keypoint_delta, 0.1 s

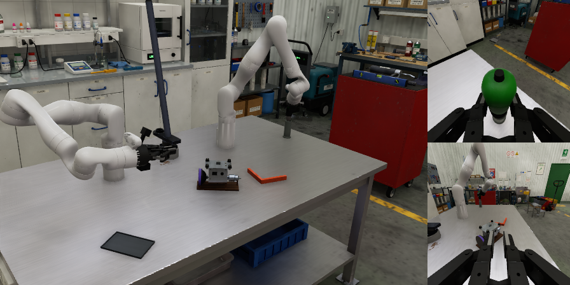R -141 552 1330, 76 9 64, 64 0 -77, 16. L 454 619 2201, 6 56 82, 100 0 -7, 34. Camera 804, 1 36 93, 100 -4 0

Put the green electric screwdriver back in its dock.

R500500500500500500500500500 L501506501467499503534499498
